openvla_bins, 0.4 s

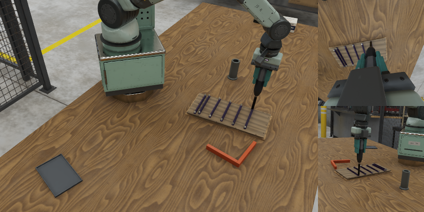R 388 -95 1124, -2 77 64, 89 30 -34, 30. Camera 809, 1 -76 -65

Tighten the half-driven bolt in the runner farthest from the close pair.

128 128 128 128 128 128 0
